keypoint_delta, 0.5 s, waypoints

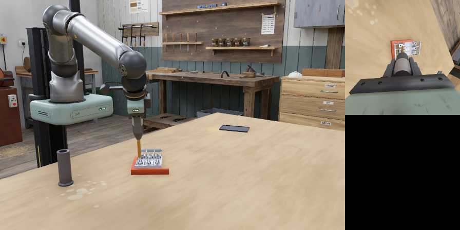R -113 244 961, -1 88 47, -10 -47 88, 36. Base. Camera 430, 0 22 98, 100 0 0

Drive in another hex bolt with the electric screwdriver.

R517473573502499474509543414
